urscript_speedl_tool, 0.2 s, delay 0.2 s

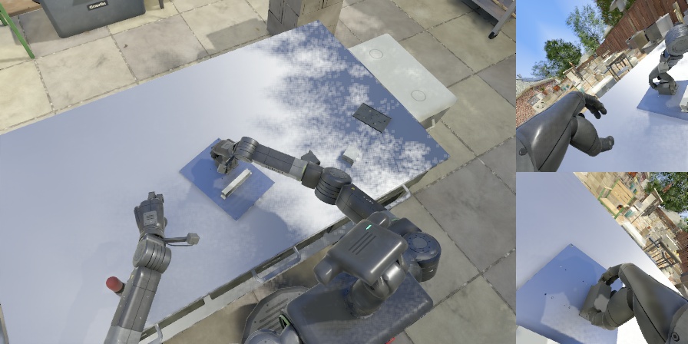R -84 1195 728, -2 100 3, -74 -4 68, 53, tips 15 13 124, 23 81 125, 6 81 125, -10 43 56, -22 42 51. L -244 988 428, -10 91 41, 23 42 -88, 43, tips 15 -18 125, 24 -76 125, 6 -76 125, -10 -40 66, -21 -39 59. Base. Camera 1244, 4 87 50, 100 -4 0

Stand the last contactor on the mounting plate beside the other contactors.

speedl(in_tool([0.000, 0.000, 0.000, 0.00, 0.00, 0.00]), a=5) # right
rq_move(78) # right
set_thumb([0.000, 0.000, 0.000]) # right
set_index([0.000, 0.005, 0.000]) # right
set_middle([0.000, 0.005, 0.000]) # right
set_ring([0.000, -0.004, 0.014]) # right
set_little([0.000, -0.006, 0.013]) # right
speedl(in_tool([0.000, 0.000, 0.000, 0.00, 0.00, 0.00]), a=5) # left
rq_move(140) # left
set_thumb([0.000, 0.000, 0.000]) # left
set_index([0.000, 0.000, 0.000]) # left
set_middle([0.000, 0.000, 0.000]) # left
set_ring([0.000, 0.000, 0.000]) # left
set_little([0.000, 0.000, 0.000]) # left
set_base([0.000, 0.000, 0.00])
